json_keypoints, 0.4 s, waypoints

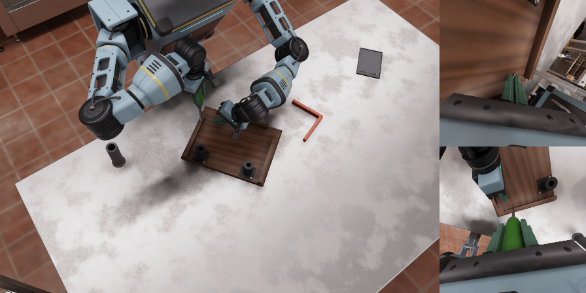R 342 -133 947, 5 7 -100, 49 -87 -3, 33. L 377 -83 792, -55 -34 -76, -66 -39 64, 2. Base. Camera 986 -524 1961, -39 29 -88, 59 81 1
{"right": {"points": [336.2, -140.7, 1066.4, 329.5, -109.8, 947.7, 355.3, -156.0, 946.0]}, "left": {"points": [443.3, -43.0, 883.5, 370.1, -87.5, 798.8, 384.2, -79.0, 784.9]}, "base": [0.0, 0.0, 0.000]}

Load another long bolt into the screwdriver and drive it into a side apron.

{"right": {"points": [337.2, -142.3, 1062.5, 336.5, -126.3, 943.2, 346.3, -143.8, 942.5]}, "left": {"points": [443.4, -42.6, 880.1, 371.0, -86.2, 794.2, 384.3, -78.1, 781.3]}, "base": [0.1, -0.1, 0.000]}
